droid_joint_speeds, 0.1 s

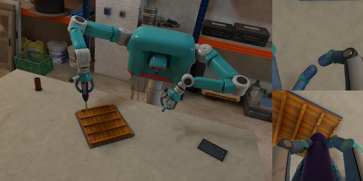R joints 97 73 -98 93 -70 76 15, 488 -354 213, -2 5 -100, -94 -33 1, 29, tips 0 -20 122, 21 0 122, 0 22 122, -21 0 122. L joints 62 56 -69 134 -121 61 -6, 360 93 129, 23 -46 -86, -20 -88 42, 8, tips 0 11 111, 94 0 111, 0 -11 111, -96 0 109. Torso joints 424. Base. Camera 1486 69 915, -84 -12 -53, -21 97 12

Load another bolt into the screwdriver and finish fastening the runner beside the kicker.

[-0.17, -0.05, -0.08, 0.07, -0.23, -0.25, 0.00, 0.89, 0.000, 0.000, 0.000, 0.000, 0.000, 0.000, 0.000, 0.000, 0.000, 0.000, 0.000, 0.000, -0.14, 0.27, 0.17, -0.33, 0.47, 0.13, 1.01, 0.93, 0.000, 0.000, 0.000, 0.000, 0.000, 0.000, 0.000, 0.000, 0.000, 0.000, 0.000, 0.000, 0.062, 0.000, 0.000, 0.00]
